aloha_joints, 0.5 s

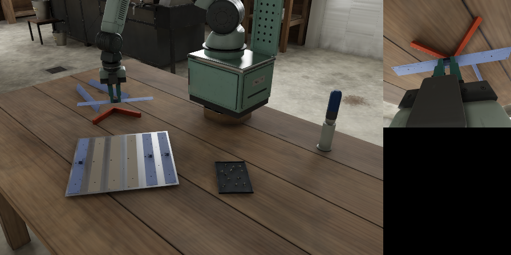R joints 64 53 27 116 -58 25 -48, 310 -312 67, 0 0 -100, 83 -56 0, 17. Camera 975 748 609, -63 -61 -48, -70 72 0
[1.119, 0.919, 0.470, 2.033, -1.017, 0.439, -0.833, 0.18]

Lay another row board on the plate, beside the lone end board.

[0.988, 0.967, 0.568, 1.991, -1.087, 0.525, -0.986, 0.00]
